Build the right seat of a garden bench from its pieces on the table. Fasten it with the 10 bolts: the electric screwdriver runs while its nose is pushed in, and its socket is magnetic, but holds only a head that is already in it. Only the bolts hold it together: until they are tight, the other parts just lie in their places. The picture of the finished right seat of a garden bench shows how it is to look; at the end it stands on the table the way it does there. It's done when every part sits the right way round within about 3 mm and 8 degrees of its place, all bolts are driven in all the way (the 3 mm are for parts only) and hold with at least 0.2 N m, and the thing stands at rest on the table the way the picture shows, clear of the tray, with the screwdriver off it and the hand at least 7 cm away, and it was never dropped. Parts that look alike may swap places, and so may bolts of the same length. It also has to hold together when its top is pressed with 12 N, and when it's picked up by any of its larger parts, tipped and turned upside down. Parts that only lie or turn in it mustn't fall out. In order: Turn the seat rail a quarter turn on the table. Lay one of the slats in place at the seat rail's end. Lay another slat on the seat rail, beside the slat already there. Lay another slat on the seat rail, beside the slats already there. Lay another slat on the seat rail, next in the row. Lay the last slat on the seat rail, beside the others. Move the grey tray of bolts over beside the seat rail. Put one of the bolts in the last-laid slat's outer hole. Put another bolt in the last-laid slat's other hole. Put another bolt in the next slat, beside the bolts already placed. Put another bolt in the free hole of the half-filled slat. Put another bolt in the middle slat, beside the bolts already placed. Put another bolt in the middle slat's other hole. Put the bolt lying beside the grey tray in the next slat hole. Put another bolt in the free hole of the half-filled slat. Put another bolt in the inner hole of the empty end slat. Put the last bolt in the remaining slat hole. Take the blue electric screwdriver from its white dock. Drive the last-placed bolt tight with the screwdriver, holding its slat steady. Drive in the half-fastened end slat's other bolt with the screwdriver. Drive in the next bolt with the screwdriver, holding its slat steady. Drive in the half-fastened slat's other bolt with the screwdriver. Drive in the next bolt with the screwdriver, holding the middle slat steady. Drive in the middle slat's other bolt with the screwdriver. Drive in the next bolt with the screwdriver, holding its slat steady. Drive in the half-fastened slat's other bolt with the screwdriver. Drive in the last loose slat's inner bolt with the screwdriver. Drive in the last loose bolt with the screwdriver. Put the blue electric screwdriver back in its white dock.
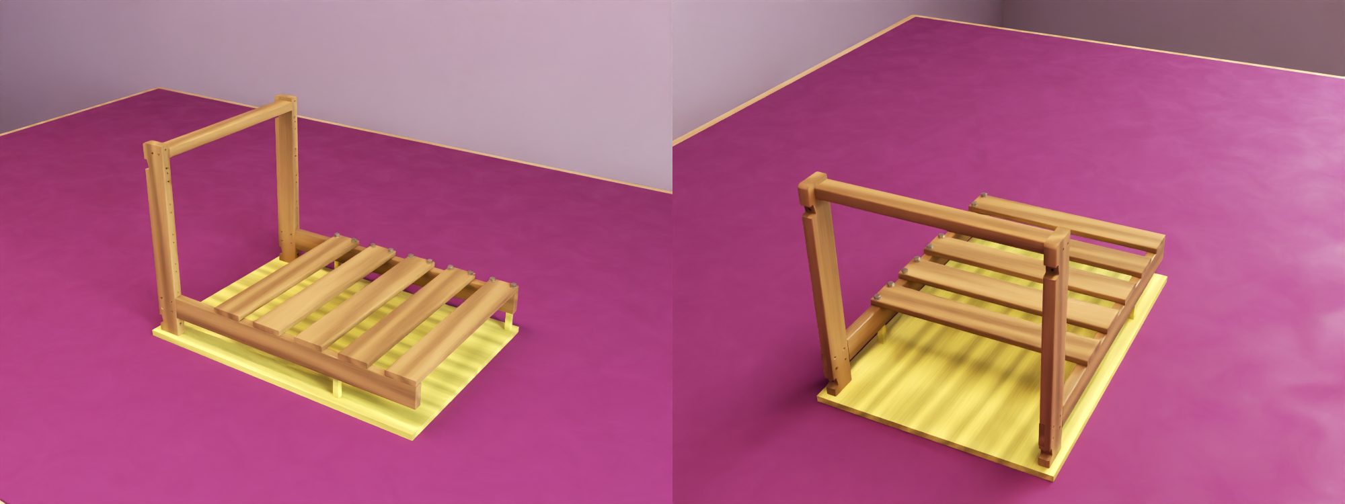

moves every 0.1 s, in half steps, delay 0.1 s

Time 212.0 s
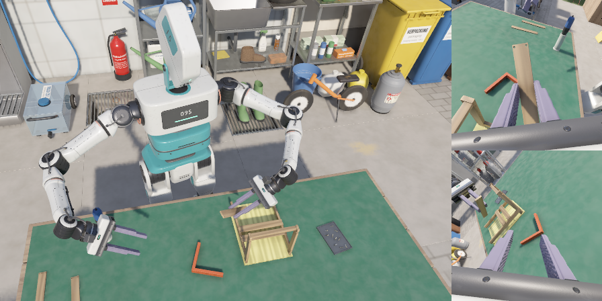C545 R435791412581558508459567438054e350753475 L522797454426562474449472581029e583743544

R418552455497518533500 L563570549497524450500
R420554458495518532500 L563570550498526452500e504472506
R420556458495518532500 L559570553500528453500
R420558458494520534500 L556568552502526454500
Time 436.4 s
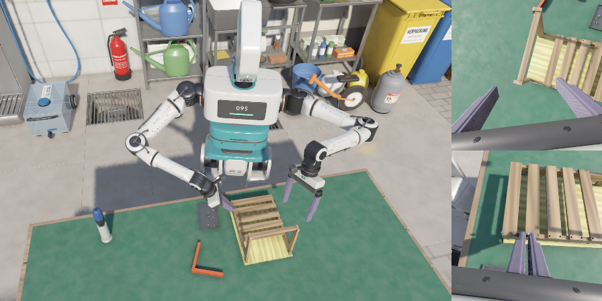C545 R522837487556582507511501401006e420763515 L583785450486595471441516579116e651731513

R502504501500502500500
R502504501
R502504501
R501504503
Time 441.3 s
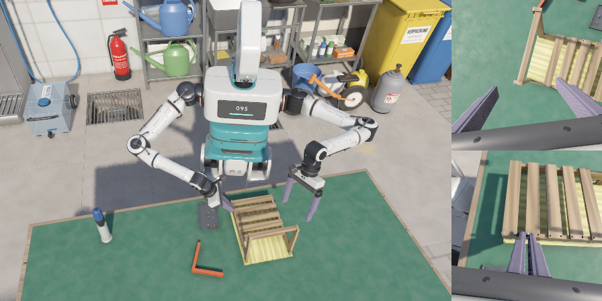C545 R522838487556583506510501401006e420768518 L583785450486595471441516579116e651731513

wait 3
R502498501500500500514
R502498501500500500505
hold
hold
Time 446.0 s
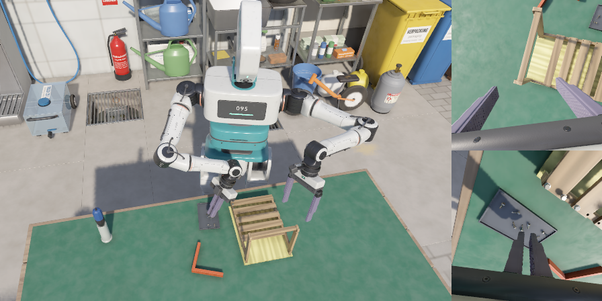C545 R498842482464589471561498420011e452758495 L583785450486595471441516579116e651731513

hold
hold
hold
hold
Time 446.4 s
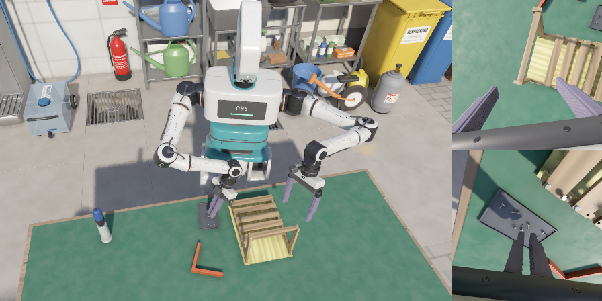C545 R498842482464589471561498420011e452758495 L583785450486595471441516579116e651731513

hold
hold
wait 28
R502502501499500504500
R502506501495500509500
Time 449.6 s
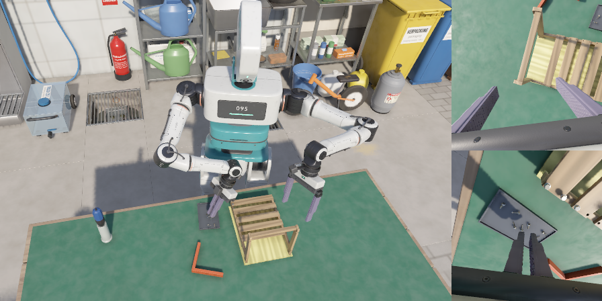C545 R498842482464589471561498420011e452758495 L583785450486595471441516579116e651731513

R502512501488500515500
R506516502484498522500
R506516502483498524500e573514497
R506514500485500518500e569502497
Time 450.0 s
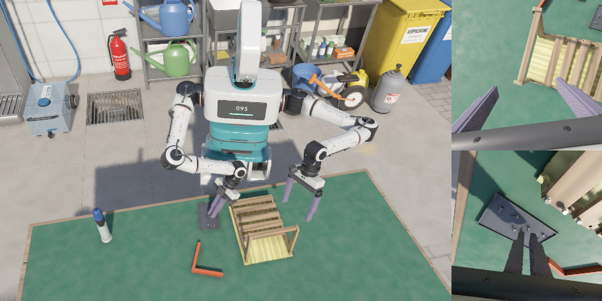C545 R499844483455582464561499421011e461762494 L583785450486595471441516579116e651731513

R503512499490500511500
R501510498
R501508498
R500504500500500500500
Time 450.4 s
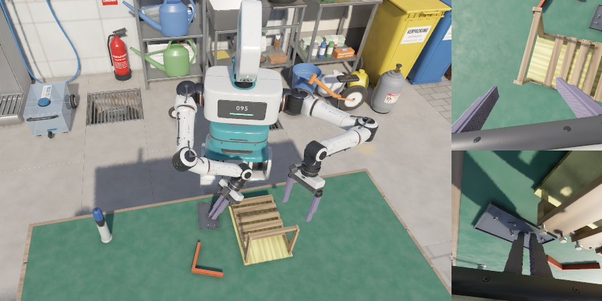C545 R500847483448574457561498421011e471763495 L583785450486595471441516579116e651731513

R499502502
R500502500500500500489
hold
hold
hold
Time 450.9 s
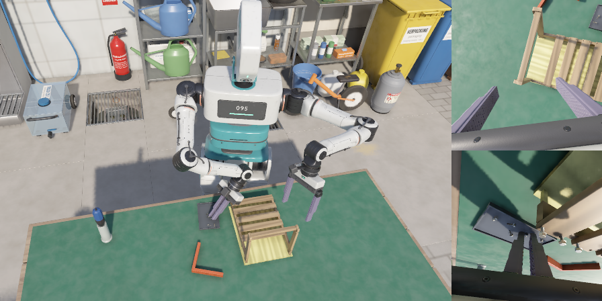C545 R500847483447573457561498421011e472763495 L583785450486595471441516579116e651731513

hold
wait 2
R500498500
R500492500
R498482499
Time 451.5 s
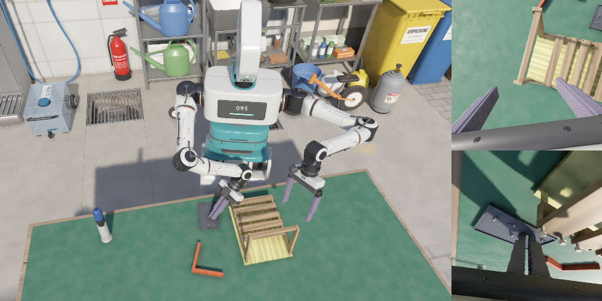C545 R500847483448574457562498421006e471763495 L583785450486595471441516579116e651731513

R500474500501500498500
R504470499503500492500
R510470497504502484500
R516476497505506474500
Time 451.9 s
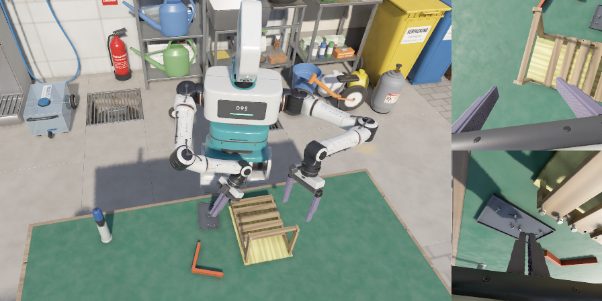C545 R501841483451576458561496421006e469760493 L583785450486595471441516579116e651731513

R524480498509508463500
R529484498512508455500
R530486498513510452500
R532486499516512450500
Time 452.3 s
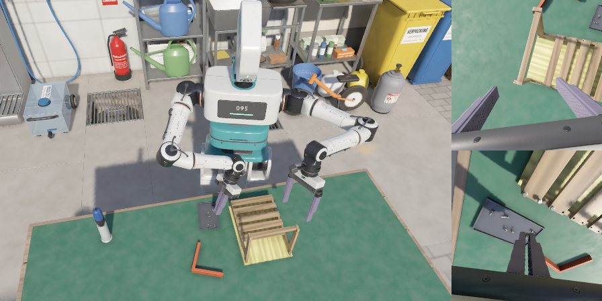C545 R506837482474591467553485417006e455754493 L583785450486595471441516579116e651731513

R534486500518512451500
R534482500520512452500
R534480500522512453500
R532480499523512453500
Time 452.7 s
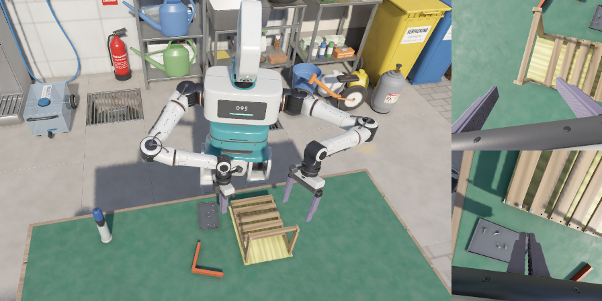C545 R513833482507598482538480410006e437753499 L583785450486595471441516579116e651731513

R532480499525512454500
R532480501527512455500
R529480502528510457500
R526482499527510461500
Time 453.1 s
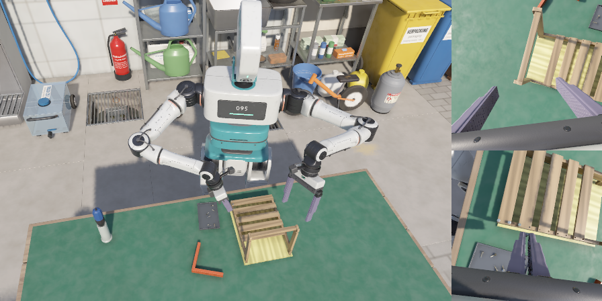C545 R519830482540592499524489404006e425756507 L583785450486595471441516579116e651731513

R525490496522508468500
R518502498517506476500
R511514500512504485500
R506524502
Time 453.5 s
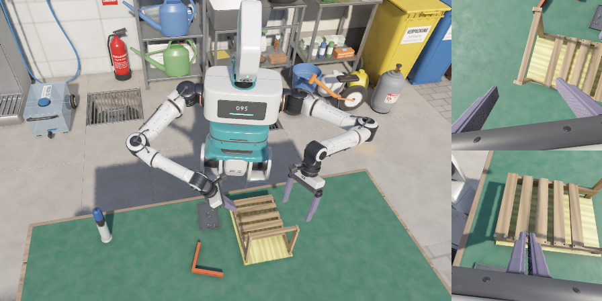C545 R524829482559580510517500401006e421761512 L583785450486595471441516579116e651731513

R503528503501500498500
R501522503
R500514500
hold
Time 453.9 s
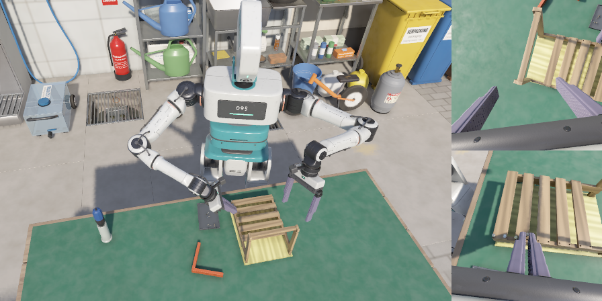C545 R525834482561579511517501401006e422764513 L583785450486595471441516579116e651731513

R500502500
hold
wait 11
R496500499
R495502496
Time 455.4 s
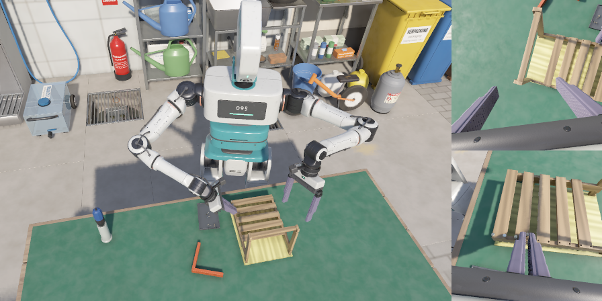C545 R525835482560579511517501401006e422765513 L583785450486595471441516579116e651731513

R495502496503500499500
R495502496
R497502497
R498504499
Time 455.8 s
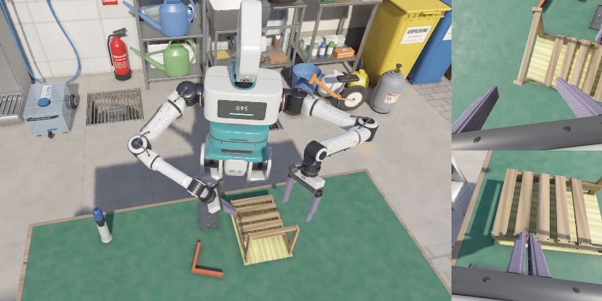C545 R524835481561578512517502401006e422765513 L583785450486595471441516579116e651731513

R502508501
R504510499
R503510499
R500500500
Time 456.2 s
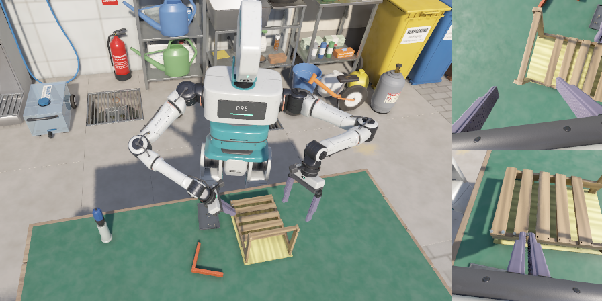C545 R524836481561578512517502401006e423766513 L583785450486595471441516579116e651731513

R500498500
hold
hold
hold
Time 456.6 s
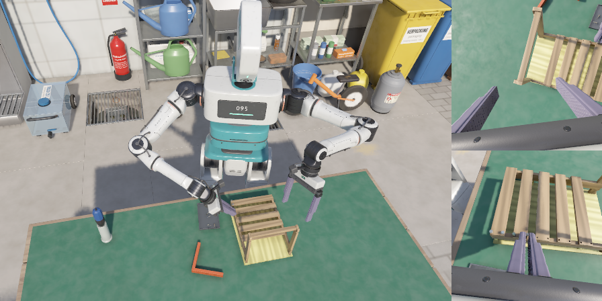C545 R524836481561579512517502401006e423765513 L583785450486595471441516579116e651731513

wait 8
R500498500
hold
R499500502
hold
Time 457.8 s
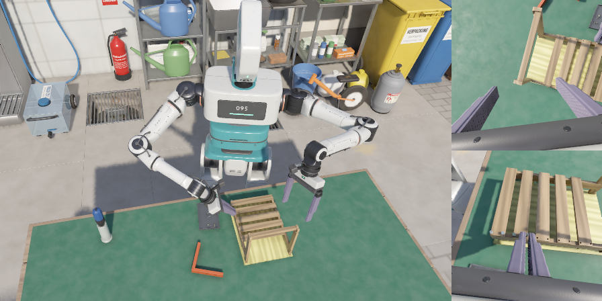C545 R524836481561578512517502401006e423765513 L583785450486595471441516579116e651731513

R501502504
R499502502
hold
R499502497
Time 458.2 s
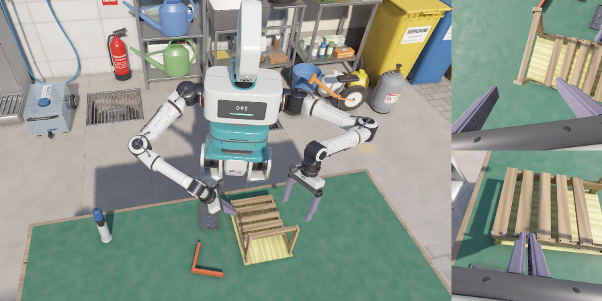C545 R524836481561579512517502401006e422765513 L583785450486595471441516579116e651731513

R501502498
hold
R504500501
R502500501
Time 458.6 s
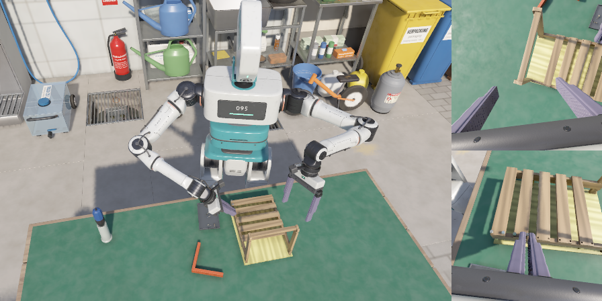C545 R524836481561578512517502401006e423766513 L583785450486595471441516579116e651731513

R500502500
hold
hold
R500500500
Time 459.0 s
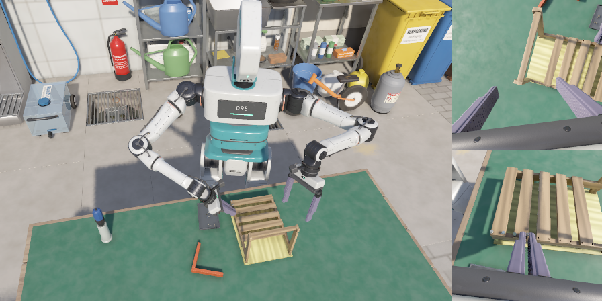C545 R524836481561578512517502401006e423766513 L583785450486595471441516579116e651731513

hold
Re502524513
R500502500
R497506501498498499500
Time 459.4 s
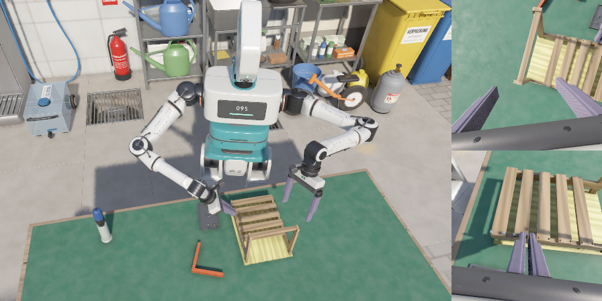C545 R524836481561578512517502401006e423768515 L583785450486595471441516579116e651731513

R497506501
R499508502
R499508502
hold
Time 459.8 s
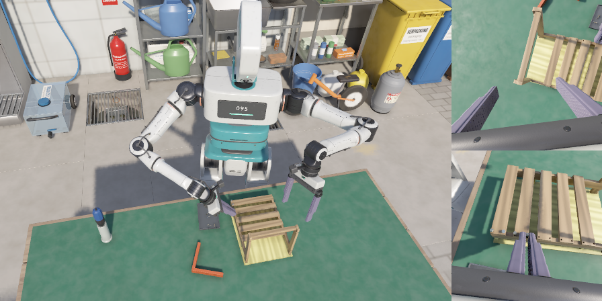C545 R524838481561578512518501402006e423769516 L583785450486595471441516579116e651731513

R500500500
R500498500
hold
hold
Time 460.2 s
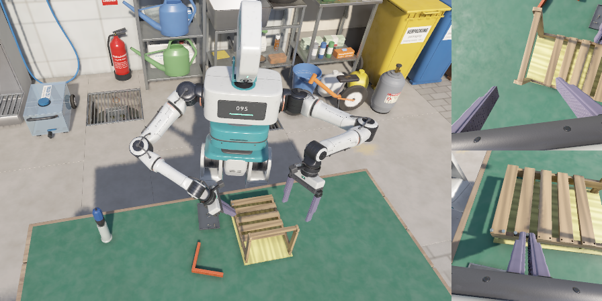C545 R524838481561578512518501402006e423769515 L583785450486595471441516579116e651731513

hold
hold
hold
hold
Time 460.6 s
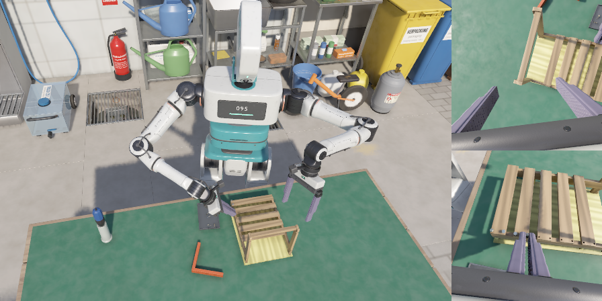C545 R524838481561578512518501402006e423769515 L583785450486595471441516579116e651731513

hold
hold
hold
hold
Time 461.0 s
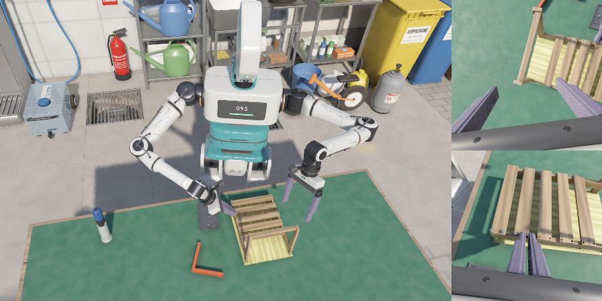C545 R524838481561578512518501402006e423769515 L583785450486595471441516579116e651731513

hold
hold
hold
hold
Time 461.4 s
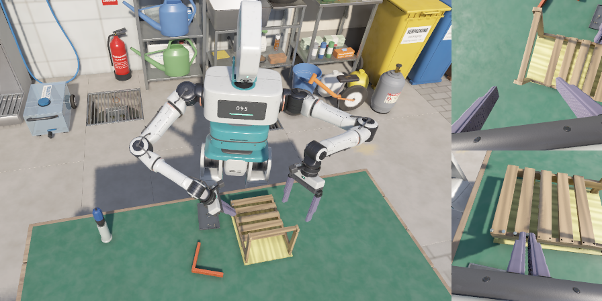C545 R524838481561578512518501402006e423769515 L583785450486595471441516579116e651731513

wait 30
R498500499500500500514
R498498499500500500505
hold
hold
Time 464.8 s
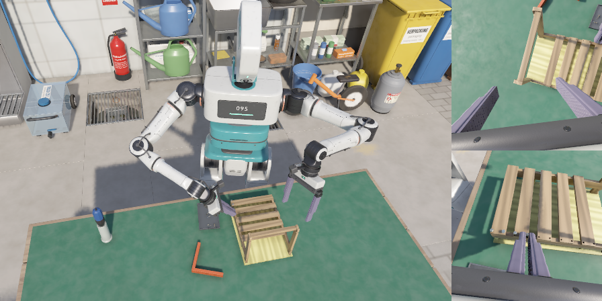C545 R524838481561578512518501402016e423769515 L583785450486595471441516579116e651731513

hold
hold
hold
hold
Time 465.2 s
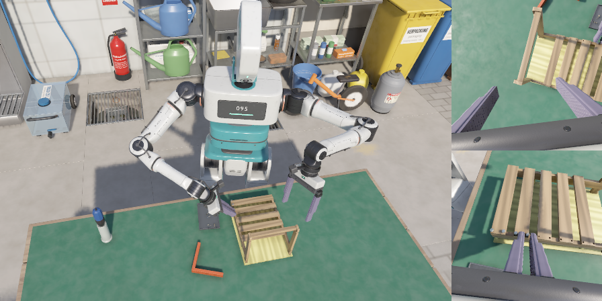C545 R524837481561578512518501402011e423769515 L583785450486595471441516579116e651731513

hold
hold
hold
R500494500
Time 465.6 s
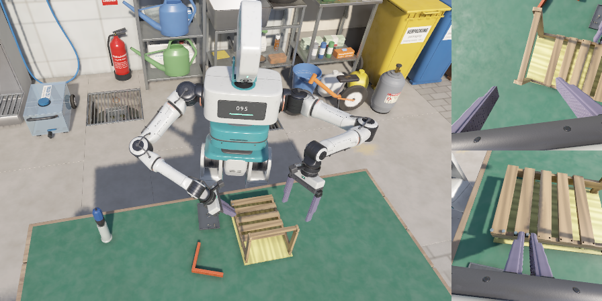C545 R523837481561578512518501402011e423769515 L583785450486595471441516579116e651731513

R500486500499500502500
R497476501501500504500
R494468504499500508500
R486462510498500518500
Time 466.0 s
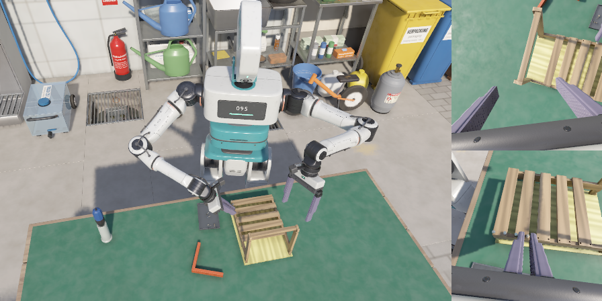C545 R523833482559580512518501402011e422768515 L583785450486595471441516579116e651731513

R478462520498502529500
R470464525496502541500
R463470531495502549500
R459482532493504553500
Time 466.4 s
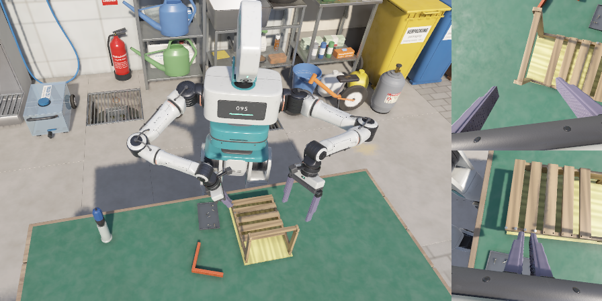C545 R517825486537593508516502401011e423759510 L583785450486595471441516579116e651731513

R457494531493504555500
R456508533493502555500
R454524532493502555500
R452540532491504554500
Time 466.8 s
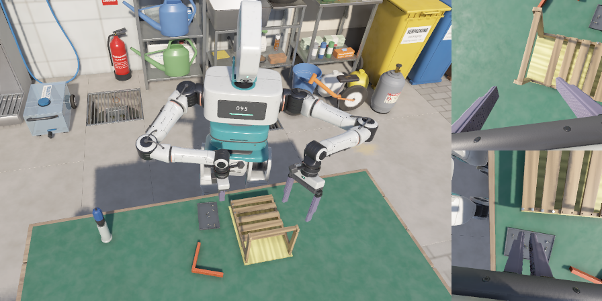C545 R508824494497600502512502401011e434752500 L583785450486595471441516579116e651731513

R454548528492504552500
R463552525492502544500
R474550520494500534500e569514487
R483544513496500522500e553498489
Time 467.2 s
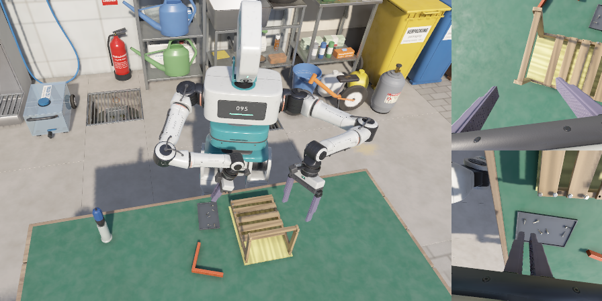C545 R499834500462592496509500400011e451755494 L583785450486595471441516579116e651731513

R492536505498502512500
R497526501
R500516500
hold
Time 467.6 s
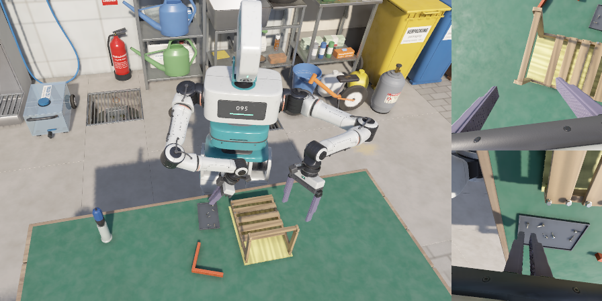C545 R497841501454588495509499400011e459757493 L583785450486595471441516579116e651731513

hold
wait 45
R500502500500500500503
R500504500498500506500
R501508503498500512500
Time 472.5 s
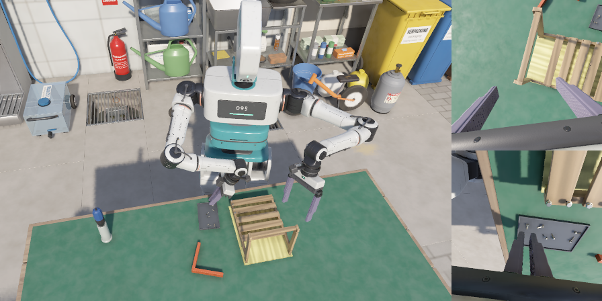C545 R497842501454589495509499400011e459757493 L583785450486595471441516579116e651731513

R503512503499500521496e561504497
R505516504498500529500e584500498
R503512503497500526500
R502512505497500520504
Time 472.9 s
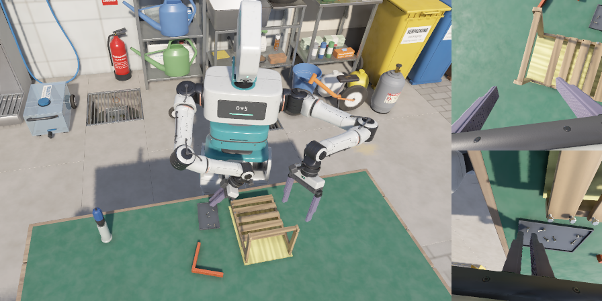C545 R498844501441580494509499400014e472758493 L583785450486595471441516579116e651731513

R499512502498500512500
R498510499
R498508499
R499506502500500500500
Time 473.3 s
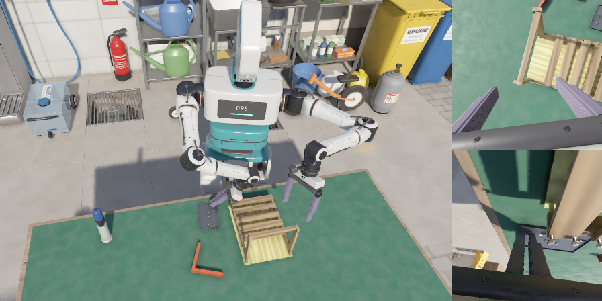C545 R498846502433574492509498400008e479762495 L583785450486595471441516579116e651731513

hold
R499502502500500500492
hold
hold
hold
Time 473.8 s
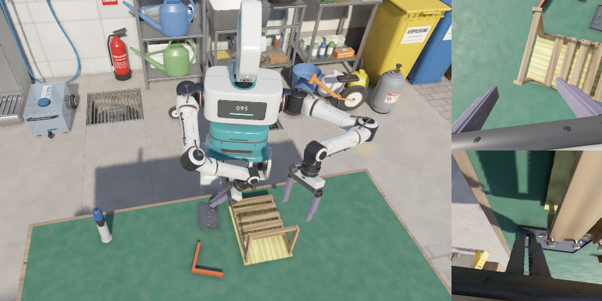C545 R498847502433573492509498400008e480762495 L583785450486595471441516579116e651731513

hold
hold
R500500500
R499496497
